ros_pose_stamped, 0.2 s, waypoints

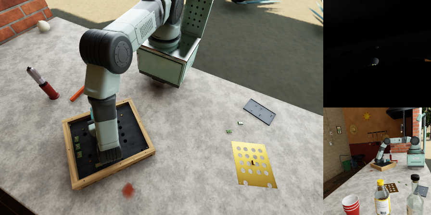R 403 -141 81, -60 -78 -19, 79 -61 0, 36. Camera 604 231 644, -51 -19 -84, -44 89 6
pose: {position: {x: 0.4031, y: -0.1407, z: 0.0809}, orientation: {x: 0.693, y: 0.342, z: -0.569, w: 0.281}}
gripper: {position: 0.0359}

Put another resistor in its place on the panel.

pose: {position: {x: 0.4038, y: -0.1388, z: 0.0854}, orientation: {x: 0.693, y: 0.342, z: -0.569, w: 0.281}}
gripper: {position: 0.0429}
